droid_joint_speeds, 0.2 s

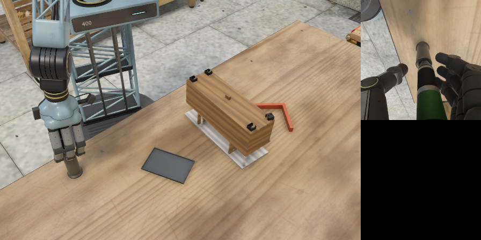R joints 10 36 -12 112 1 28 -28, 644 -244 890, 4 -14 -99, 99 14 2, 61, tips 0 -40 176, 30 38 178, 0 45 178, -30 38 178. Torso joints 505. Base. Camera 1377 -184 1638, -65 28 -71, 39 92 0

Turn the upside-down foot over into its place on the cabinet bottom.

[0.00, 0.00, 0.00, 0.00, 0.00, 0.00, 0.00, 0.60, 0.000, 0.000, 0.000, 0.000, 0.000, 0.000, 0.000, -0.008, 0.000, 0.000, 0.000, 0.000, 0.000, 0.000, 0.000, 0.00]
